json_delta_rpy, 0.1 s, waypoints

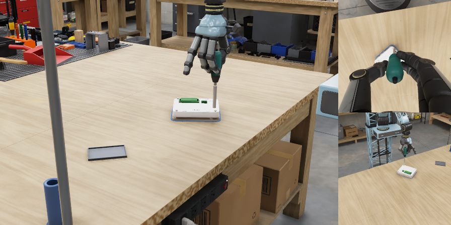R 615 20 200, -2 1 -100, 14 99 1, 22, tips 0 -24 175, 30 12 177, 0 21 177, -30 99 175. Camera -187 1253 602, 59 -72 -36, -78 -63 -1

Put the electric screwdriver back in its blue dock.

{"arm": {"position": {"x": -7.2, "y": 73.3, "z": 33.8}, "rotation": {"roll": 0.2, "pitch": 0.2, "yaw": 6.5}, "grip": 0.05, "thumb": {"thumb_x": 0.0, "thumb_y": 26.9, "thumb_z": -11.8}, "index": {"index_x": 0.0, "index_y": -20.9, "index_z": -10.0}, "middle": {"middle_x": 0.0, "middle_y": -24.5, "middle_z": -9.8}, "ring": {"ring_x": 0.0, "ring_y": 0.1, "ring_z": -0.1}}}
